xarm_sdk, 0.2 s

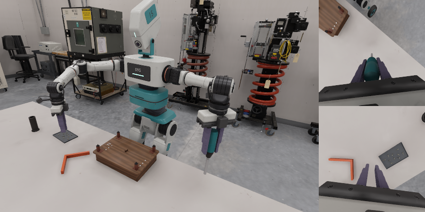R 584 -198 127, -1 0 -100, -64 -77 1, 23. L 403 617 270, 0 -1 -100, -80 60 -1, 37. Base. Camera 969 775 687, -74 -54 -40, -60 80 4
right.set_servo_cartesian([583.7, -198.1, 126.6, 179.7, 0.4, -39.6])
right.set_gripper_position(152)
left.set_servo_cartesian([402.6, 617.1, 269.8, -179.7, -0.3, -127.1])
left.set_gripper_position(246)
base.move(0.0, 0.0, 0.0)

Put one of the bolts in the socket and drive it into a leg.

right.set_servo_cartesian([579.4, -210.9, 126.6, 179.7, 0.4, -40.9])
left.set_servo_cartesian([414.6, 608.1, 271.2, -179.7, -0.3, -128.1])
left.set_gripper_position(0)
base.move(0.0, 0.0, 3.7)
